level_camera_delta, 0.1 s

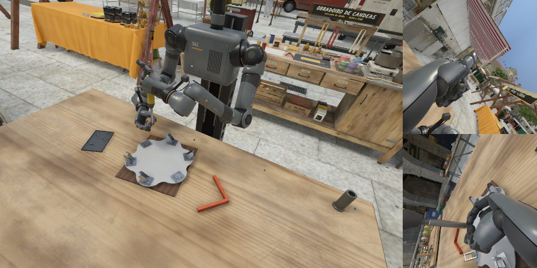R -162 547 710, 82 -8 -56, -48 43 -76, 0, tips 18 40 107, 24 53 109, 6 44 68, -13 41 61. L -179 320 769, -31 -14 94, 94 13 33, 0, tips 70 -93 79, 24 -37 69, 6 -36 68, -12 -33 64. Camera 690, 7 63 77, 99 -11 0

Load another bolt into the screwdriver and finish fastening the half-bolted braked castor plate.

R500501500500502500500t501502499i500496498m500500500r500500500 L500499501499500500500t497499500i500498496m500497494r500497495
